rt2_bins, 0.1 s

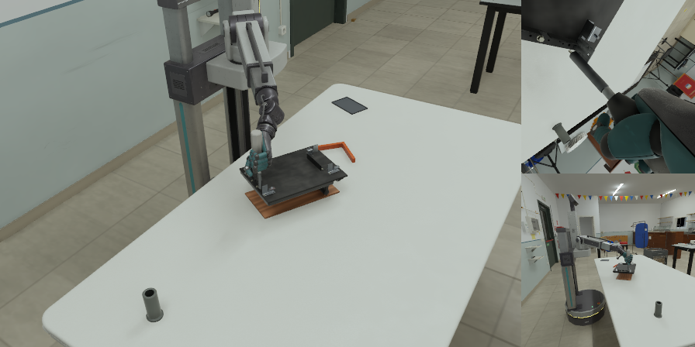R 474 -624 217, -33 -92 -19, 88 -24 -41, 0, tips 36 65 102, 19 32 74, 5 29 74, -8 26 68, -21 27 68. Base. Camera 1290 -1649 1103, -49 66 -57, 82 56 -4

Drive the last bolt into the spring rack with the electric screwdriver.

0 128 128 128 128 128 128 255 128 128 128 128 128 128 128 128 128 128 128 128 128 128 128 128 128 128
